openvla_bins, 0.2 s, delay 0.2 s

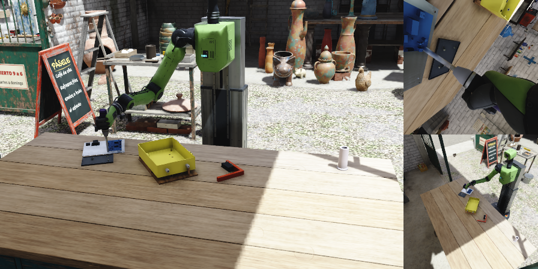R -530 -42 1990, -93 29 -22, 34 55 -76, 0, tips 36 64 103, 20 35 72, 5 34 72, -9 30 67. Base. Camera 1590, -3 -93 -37

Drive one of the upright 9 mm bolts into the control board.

128 130 128 128 128 128 0 128 128 128 128 128 128 128 128 128 128 128 128 128 128 128
